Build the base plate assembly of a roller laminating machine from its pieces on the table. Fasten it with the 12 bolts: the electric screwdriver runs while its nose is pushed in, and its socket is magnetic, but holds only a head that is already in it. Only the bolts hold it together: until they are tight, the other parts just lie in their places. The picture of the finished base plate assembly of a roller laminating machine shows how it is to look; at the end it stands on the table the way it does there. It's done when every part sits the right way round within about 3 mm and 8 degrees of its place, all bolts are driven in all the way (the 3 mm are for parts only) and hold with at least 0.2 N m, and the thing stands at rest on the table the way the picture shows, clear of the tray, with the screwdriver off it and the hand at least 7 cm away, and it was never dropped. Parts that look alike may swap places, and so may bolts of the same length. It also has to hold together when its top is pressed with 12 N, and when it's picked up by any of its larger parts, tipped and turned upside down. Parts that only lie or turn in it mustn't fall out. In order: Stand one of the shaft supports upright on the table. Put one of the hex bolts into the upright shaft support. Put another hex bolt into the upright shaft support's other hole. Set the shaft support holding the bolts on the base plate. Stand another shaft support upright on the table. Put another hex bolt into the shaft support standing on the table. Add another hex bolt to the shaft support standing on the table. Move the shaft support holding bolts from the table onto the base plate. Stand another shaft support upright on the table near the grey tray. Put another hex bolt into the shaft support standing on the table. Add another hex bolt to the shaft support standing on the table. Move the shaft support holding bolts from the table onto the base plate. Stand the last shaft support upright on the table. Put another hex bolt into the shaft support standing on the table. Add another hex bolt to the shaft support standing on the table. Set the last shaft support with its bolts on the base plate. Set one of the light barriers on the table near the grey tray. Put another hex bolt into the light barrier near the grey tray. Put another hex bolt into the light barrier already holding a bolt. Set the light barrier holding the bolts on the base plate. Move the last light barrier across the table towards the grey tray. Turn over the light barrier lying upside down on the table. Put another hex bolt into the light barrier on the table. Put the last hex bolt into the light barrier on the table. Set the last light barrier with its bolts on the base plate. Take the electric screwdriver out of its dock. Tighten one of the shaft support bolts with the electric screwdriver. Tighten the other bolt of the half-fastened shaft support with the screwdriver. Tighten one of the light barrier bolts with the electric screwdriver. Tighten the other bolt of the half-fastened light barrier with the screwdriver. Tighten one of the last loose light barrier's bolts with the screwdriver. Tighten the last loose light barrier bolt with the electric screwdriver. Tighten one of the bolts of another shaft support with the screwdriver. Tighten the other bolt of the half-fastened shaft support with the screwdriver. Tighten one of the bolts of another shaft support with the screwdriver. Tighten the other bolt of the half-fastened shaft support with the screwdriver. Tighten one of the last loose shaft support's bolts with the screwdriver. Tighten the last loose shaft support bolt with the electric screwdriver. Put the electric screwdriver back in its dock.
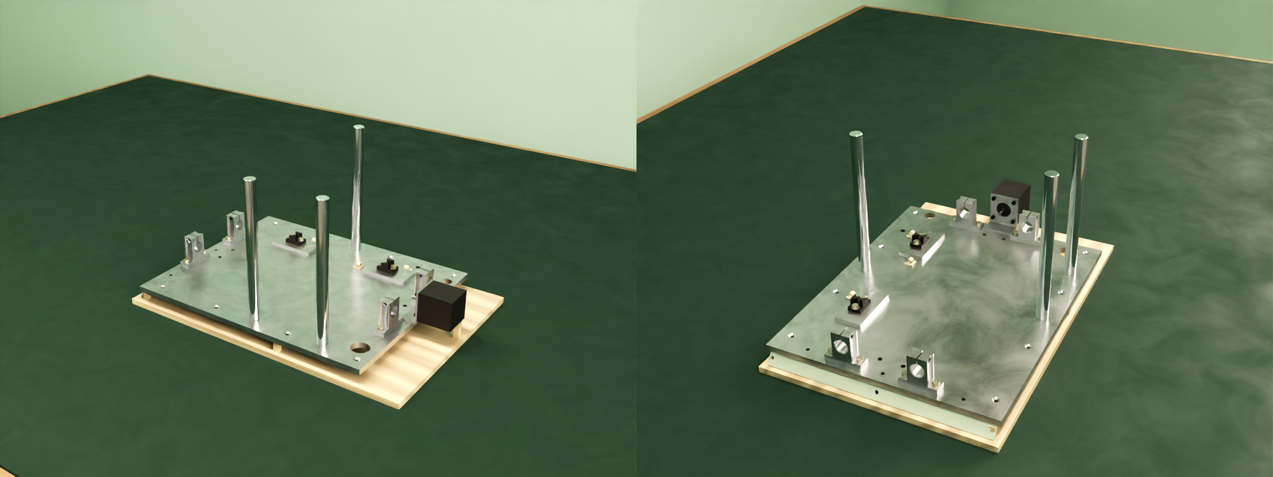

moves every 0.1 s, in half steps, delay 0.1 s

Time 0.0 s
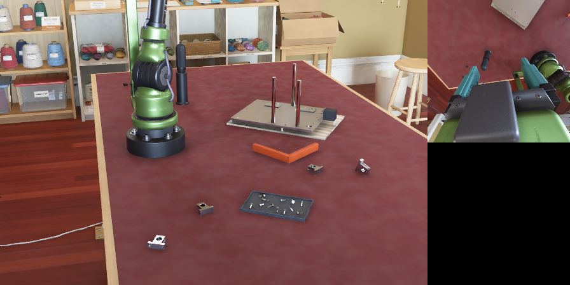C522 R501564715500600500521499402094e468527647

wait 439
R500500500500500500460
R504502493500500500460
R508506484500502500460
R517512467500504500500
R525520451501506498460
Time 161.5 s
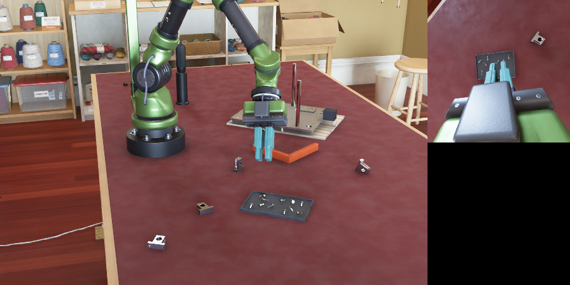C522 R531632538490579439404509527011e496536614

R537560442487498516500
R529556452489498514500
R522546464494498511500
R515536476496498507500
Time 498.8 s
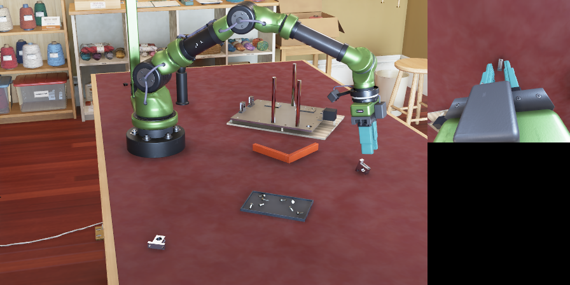C522 R598640580514598489440500420025e520558610

R482514516502534501500
R490514510500522500500
hold
R499504502500504500500
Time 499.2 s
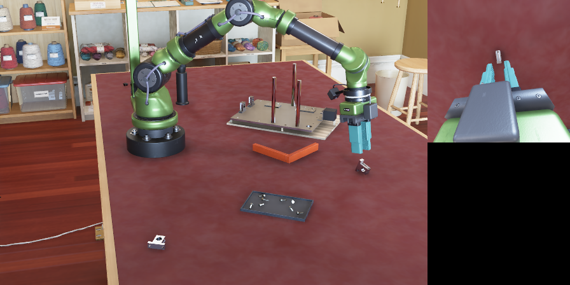C522 R595643583511598487423500436025e520557613

hold
hold
hold
hold
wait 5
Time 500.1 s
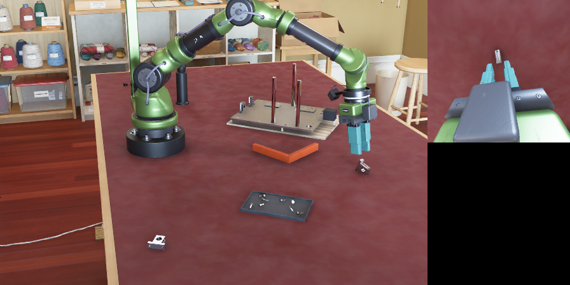C522 R595643583511598487423500436025e520557613

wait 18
R501502498
R501510498497500497500
R503520497494500495500
R504528495492500494500
R505532494492502494500
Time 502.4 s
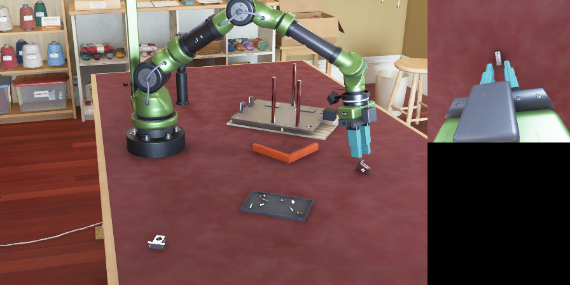C522 R595646582514598483423500436025e520558614

R504530495494502495500
R505522497
R504514495
R503508497
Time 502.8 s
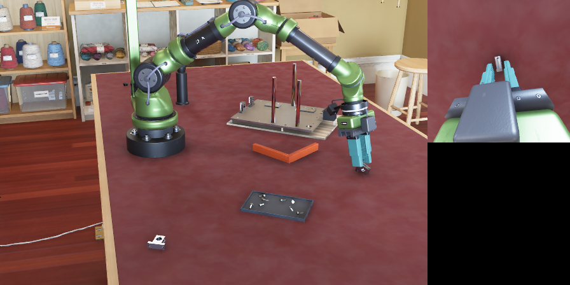C522 R596652581516597480423500437025e522560615

hold
hold
R500500500498500499481
hold
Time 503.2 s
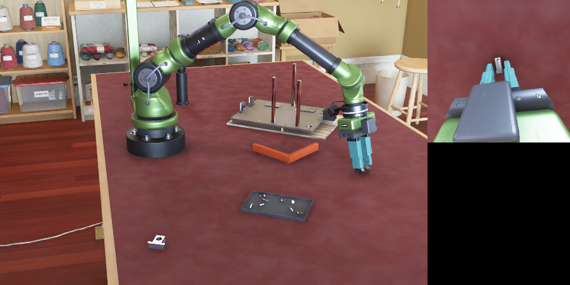C522 R596652581516597480423500437025e522560615

R500500500500500500500
hold
hold
hold
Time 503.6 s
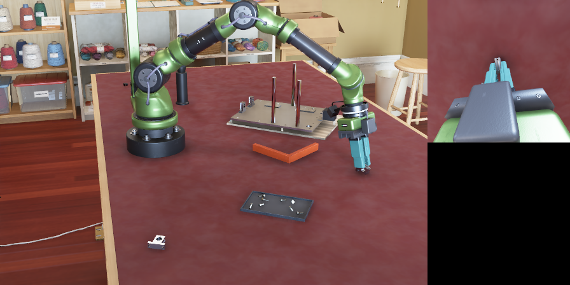C522 R596652581516597480423500437012e522560615

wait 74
R500498500
R500494500
R500486500
R497476500500504500500
R489468501500510500500
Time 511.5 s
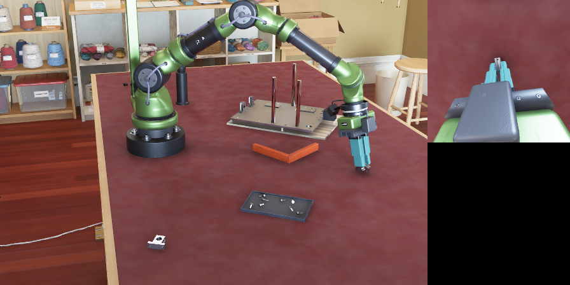C522 R596650581516597480422500437011e521558615

R476466501500522500500
R462470502500536500500
R448476504500548500500
R436484502500558503500e478470524
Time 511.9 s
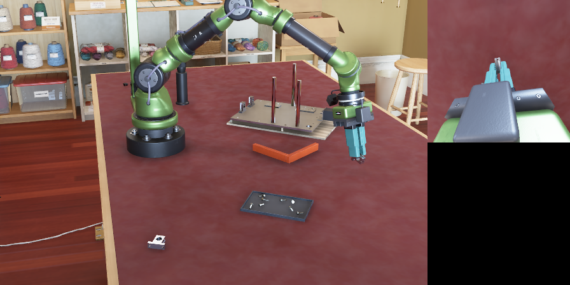C522 R590643581512597477411500454011e517552620

R431494503500564503500
R428504503500566500500
R429510504500566500500
R434516505502562501500
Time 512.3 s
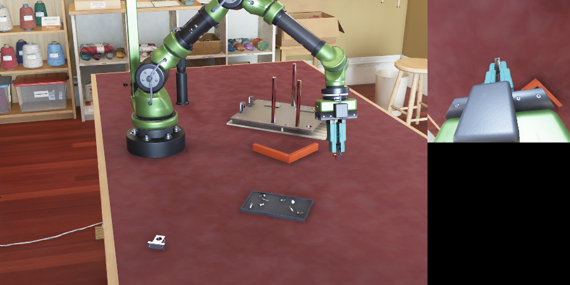C522 R575643582501597474400501499011e513547625

R440526508502556501500
R448532507499546502500
R465534505499532502500
R479528504500520500500
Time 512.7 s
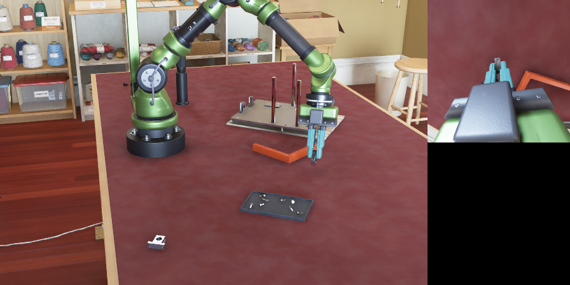C522 R563649583490597476408500538011e514547628

R490520502
R496512502
hold
hold
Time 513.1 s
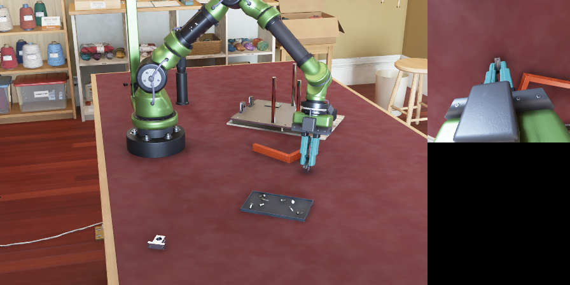C522 R561652583489597476409500542011e515548628

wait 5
R500500500500500500514
hold
hold
hold
hold
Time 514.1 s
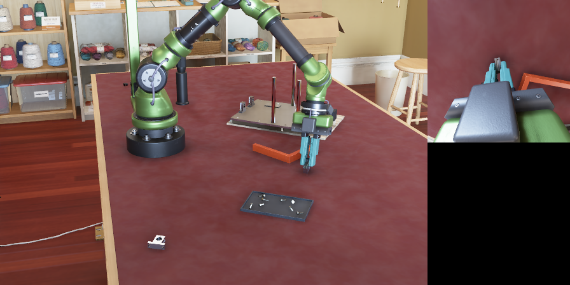C522 R561652583489597476409500542025e515548628

hold
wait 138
R502496501
R502488501
R503480503
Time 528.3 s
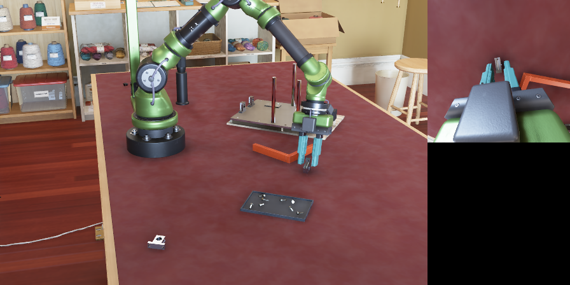C522 R562650584489597476409500541025e514548628

R502474501503500500500
R500468500509500495500
R498468499520500491500
R497476497531500487500
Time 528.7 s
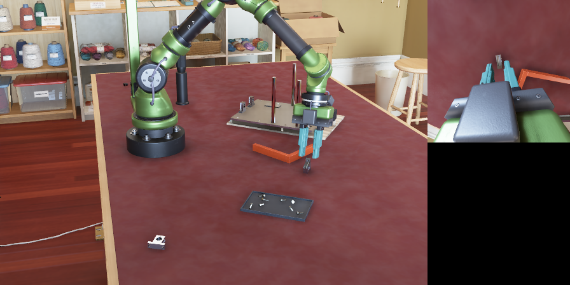C522 R562644584494599487409500541025e510544625

R498486490541500482500
R494492488552500478500
R494498485557500474500
R494502485560500471500
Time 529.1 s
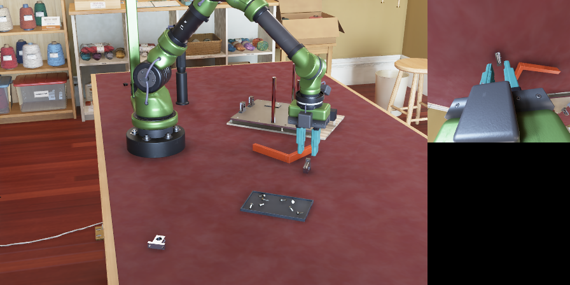C522 R560643581510596524409499542025e504543609

R494506485560500471500
R494508485560500471500
R493512484556500473500e498558413
R493514484550500476500e510564434
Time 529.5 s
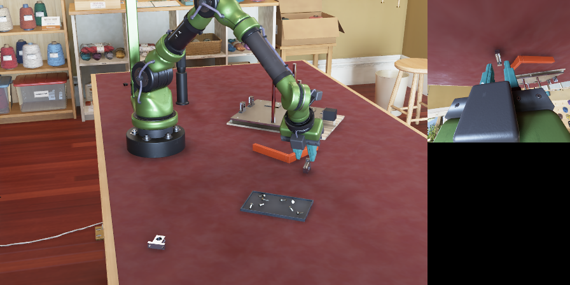C522 R559644578526577558409500542025e502552589

R496514486542500480500e516562449
R495512491530500486500
R497508495518500491500e503530477
R498504499508500496500
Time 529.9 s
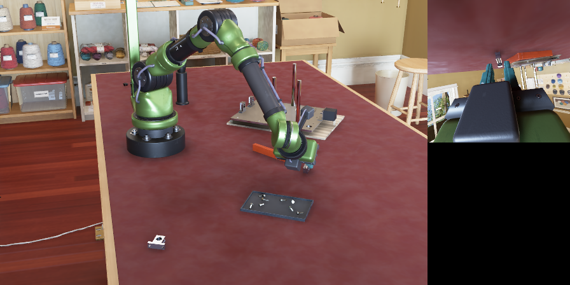C522 R558647576534558574409500542025e504562580

R500502500
R498500499500500500500
hold
hold
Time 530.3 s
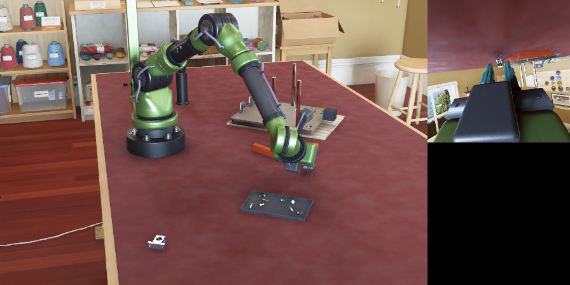C522 R558647576534557575409500542025e504563580

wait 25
R502500501
R503504505
R506510512e514502511
R506516521e523504519
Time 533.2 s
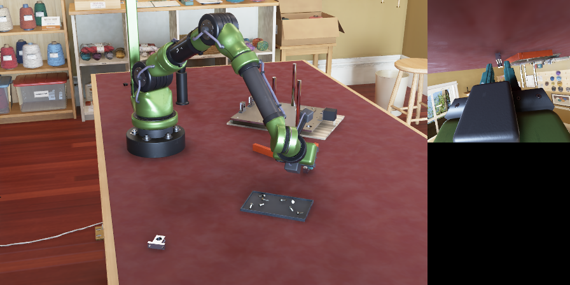C522 R559648577534557575409500542025e505563581

R510518526
R511518522
R509516518
R507512513500502500500
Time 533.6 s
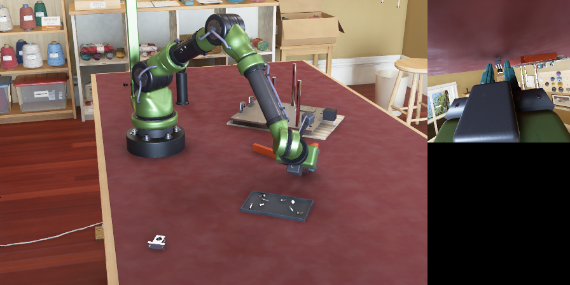C522 R561652582534557575409500542025e508564584

R505508509
hold
hold
R500500500500500500481
hold
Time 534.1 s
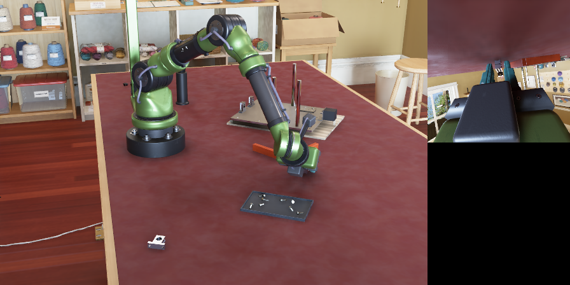C522 R561653583535557574409500542025e509564584

hold
hold
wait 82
R500498500
R500494500
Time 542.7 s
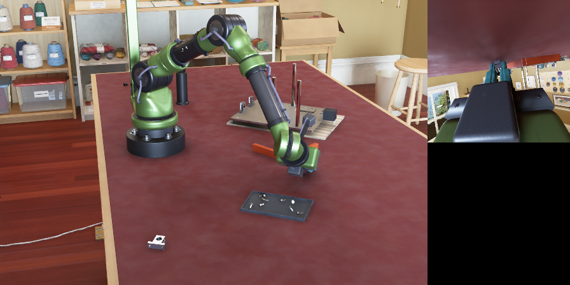C522 R561653583535557574409500542011e509564584

R500486500
R497476500497500503500
R493466499492502506500
R484456497483504512500
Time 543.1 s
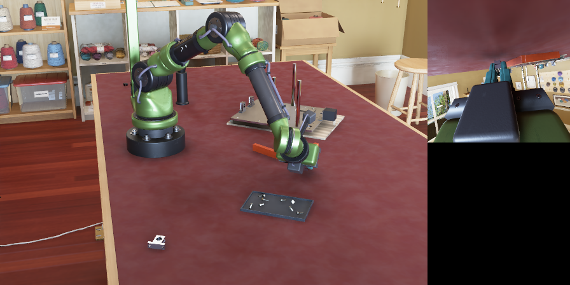C522 R561649583534559573410499543011e508560587

R472452493474504520500
R459456490464506528500
R450462485457508534500
R446472481451510538500
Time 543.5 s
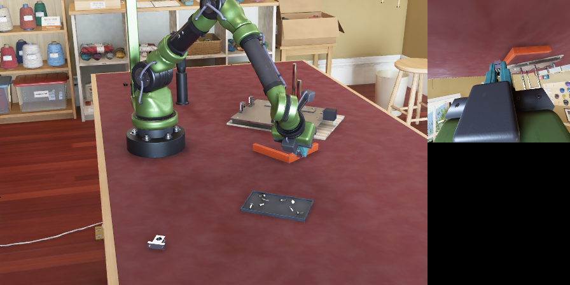C522 R554639581526578557412495547011e503545601

R442480479448510538500
R437488479448510538500
R437496479450510539500
R437504479449512541500
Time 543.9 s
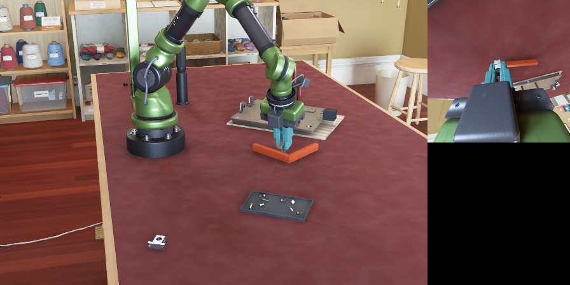C522 R541635577505597522418491557011e498536617

R437510479449512541500
R438516481447510539500
R438524481447510539500
R440532482447510539500
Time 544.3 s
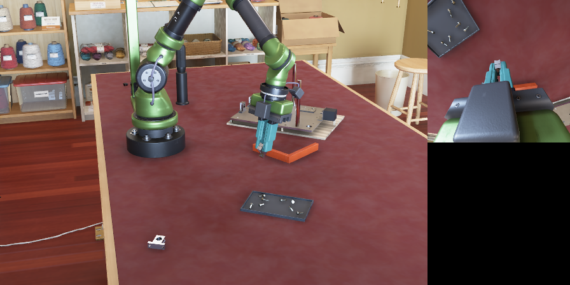C522 R527638572474595481427493567011e502537631

R444538483451510538500
R453544485458508533500
R463546488467506525500
R474542491477504515500
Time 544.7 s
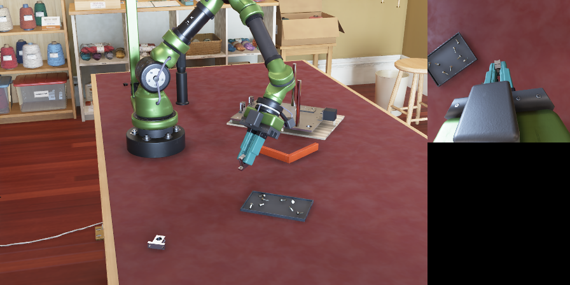C522 R517647569452576456432499573011e516551644

R484532497488502508500
R493520499
R499512502
hold
